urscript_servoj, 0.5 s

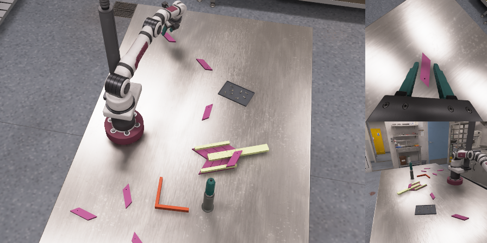R joints -76 73 42 11 63 89, 55 622 37, -31 31 -90, 70 71 0, 39. Camera 445 -1022 1514, -11 59 -80, 98 19 1
servoj([-1.3339, 1.2771, 0.7356, 0.1898, 1.1020, 1.5579])
rq_move(130)

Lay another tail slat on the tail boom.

servoj([-1.3350, 1.3180, 0.7172, 0.2055, 1.0774, 1.5535])
